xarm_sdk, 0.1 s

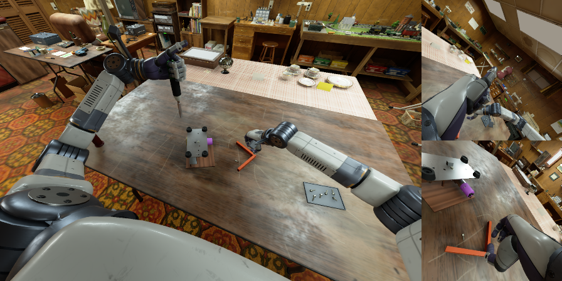R 589 14 91, 0 0 -100, 71 71 0, 7, tips 17 31 106, 18 62 108, 7 44 74, -10 40 66, -22 40 59. L 511 267 452, -26 -96 -2, -96 26 -3, 0, tips 66 -95 79, 22 -35 64, 5 -33 66, -11 -32 66, -28 -42 73. Base. Head 22 49. Camera 122 30 650, 60 24 -76, 37 -93 0
right.set_servo_cartesian([588.6, 13.7, 91.4, -180.0, -0.1, 134.9])
right.set_gripper_position(61)
right.move_thumb(17.5, 31.1, 106.5)
right.move_index(17.8, 62.4, 107.8)
right.move_middle(6.6, 43.5, 73.7)
right.move_ring(-9.8, 39.9, 65.8)
right.move_little(-21.6, 39.6, 59.5)
left.set_servo_cartesian([511.2, 266.8, 452.4, -125.6, -87.9, -159.7])
left.set_gripper_position(0)
left.move_thumb(65.6, -95.1, 79.4)
left.move_index(22.2, -35.1, 63.7)
left.move_middle(4.8, -33.0, 66.4)
left.move_ring(-11.0, -32.1, 66.0)
left.move_little(-28.4, -41.6, 73.3)
base.move(0.0, 0.0, 0.0)
head.move(22.0, 49.4)

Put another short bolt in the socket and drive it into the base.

right.set_servo_cartesian([588.2, 12.4, 82.0, -180.1, -0.3, 134.9])
right.move_thumb(17.8, 31.1, 106.6)
right.move_index(18.2, 62.1, 107.7)
right.move_middle(6.5, 43.9, 73.1)
right.move_ring(-9.9, 40.0, 65.1)
right.move_little(-21.3, 39.7, 58.8)
left.set_servo_cartesian([510.9, 266.4, 453.1, -132.4, -87.6, -152.8])
left.move_thumb(64.1, -96.0, 79.6)
left.move_index(22.0, -38.7, 59.1)
left.move_middle(4.8, -37.8, 60.6)
left.move_ring(-11.1, -34.7, 60.8)
left.move_little(-28.5, -41.5, 71.8)
head.move(21.9, 49.4)
